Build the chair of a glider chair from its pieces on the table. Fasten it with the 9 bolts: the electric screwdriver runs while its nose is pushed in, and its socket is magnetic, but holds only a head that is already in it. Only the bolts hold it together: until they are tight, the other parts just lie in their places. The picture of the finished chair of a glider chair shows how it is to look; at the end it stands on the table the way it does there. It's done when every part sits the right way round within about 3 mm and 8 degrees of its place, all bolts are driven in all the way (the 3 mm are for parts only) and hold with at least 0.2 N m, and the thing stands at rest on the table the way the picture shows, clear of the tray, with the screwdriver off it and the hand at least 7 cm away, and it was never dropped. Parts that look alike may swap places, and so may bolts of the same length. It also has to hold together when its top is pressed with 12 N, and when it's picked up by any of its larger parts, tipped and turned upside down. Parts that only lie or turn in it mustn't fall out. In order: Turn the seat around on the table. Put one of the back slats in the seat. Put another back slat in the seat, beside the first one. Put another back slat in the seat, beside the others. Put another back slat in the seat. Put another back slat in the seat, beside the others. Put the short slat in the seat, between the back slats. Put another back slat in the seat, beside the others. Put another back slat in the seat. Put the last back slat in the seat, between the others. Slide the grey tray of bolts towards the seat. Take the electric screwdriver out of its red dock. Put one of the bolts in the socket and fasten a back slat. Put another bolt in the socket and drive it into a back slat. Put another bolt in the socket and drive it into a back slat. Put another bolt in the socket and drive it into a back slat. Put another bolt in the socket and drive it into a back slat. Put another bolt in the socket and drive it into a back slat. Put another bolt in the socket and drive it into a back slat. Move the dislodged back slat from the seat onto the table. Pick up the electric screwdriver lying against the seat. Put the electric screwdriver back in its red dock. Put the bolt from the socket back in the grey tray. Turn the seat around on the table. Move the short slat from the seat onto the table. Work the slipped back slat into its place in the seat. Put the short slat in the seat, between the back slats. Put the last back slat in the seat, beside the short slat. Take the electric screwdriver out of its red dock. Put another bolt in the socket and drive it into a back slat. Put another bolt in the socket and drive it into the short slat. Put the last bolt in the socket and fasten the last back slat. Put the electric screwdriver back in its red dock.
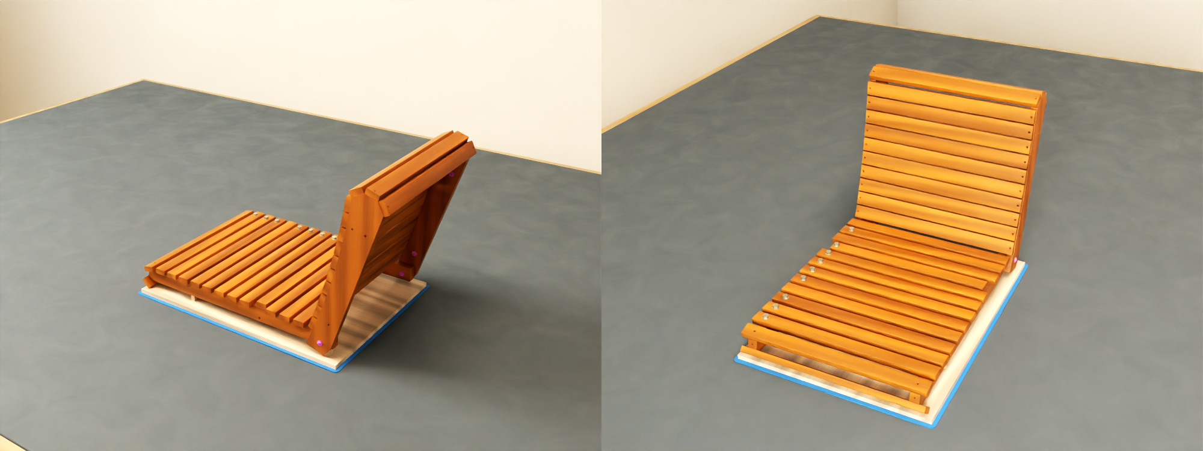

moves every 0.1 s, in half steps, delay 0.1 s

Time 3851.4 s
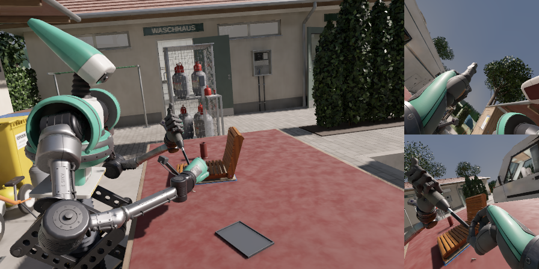C513 R484590498475535590581456540000t518543606i520551607m507545562r490543556l478542551e419578386 L461544506456463418419555519000t566405579i522456577m505461575r489464573l472458575e386604568

Rt502514490i503487491
Rt502514491l500499501
Rm500500501
Rt502513491i503488492
Rt502512492r500500501
Rm500500501l501500501
hold
Ri503489493
